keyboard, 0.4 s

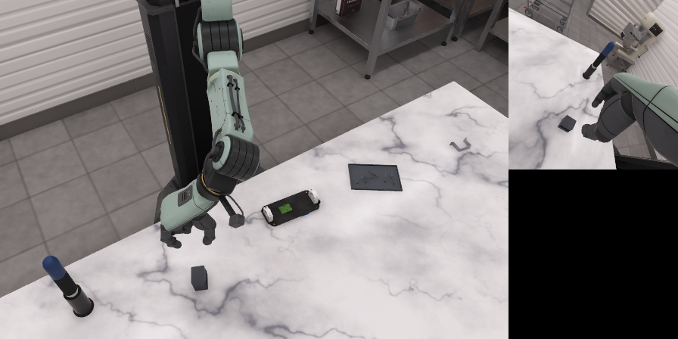R -134 815 484, 7 100 1, -99 7 -10, 28, tips 19 24 149, 19 89 150, 8 52 89, -14 49 80. Camera 996, 0 76 65, 100 0 0

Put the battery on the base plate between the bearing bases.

> f8
